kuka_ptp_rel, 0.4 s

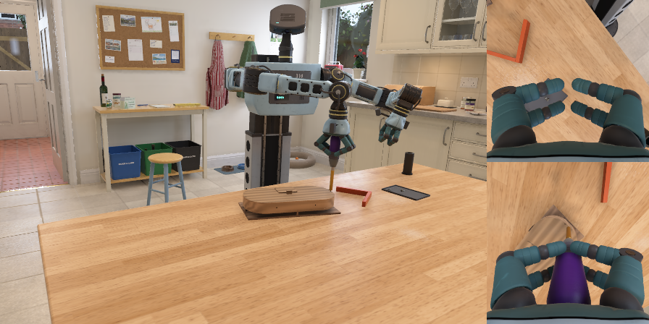R joints 91 8 -96 57 95 -87 8, 566 -38 934, -2 -1 -100, 77 64 -2, 3, tips 19 -9 107, 19 10 107, -19 14 108, -19 -13 108. L joints 36 66 -32 107 94 -101 4, 404 292 929, -17 -30 -94, -87 50 0, 8, tips 19 12 109, 19 -12 109, -19 -12 109, -19 12 109. Torso joints 684. Base. Camera 1640 -727 1228, -92 31 -25, 32 95 2

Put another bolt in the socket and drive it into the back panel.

R: PTP_REL {A1 0.03, A2 0.67, A3 0.04, A4 0.86, A5 -0.08, A6 0.01, A7 0.19}
R: GRIP(0.0)
L: PTP_REL {A1 -0.04, A2 0.06, A3 0.03, A4 0.09, A5 0.03, A6 0.03, A7 0.04}
L: GRIP(8.3)
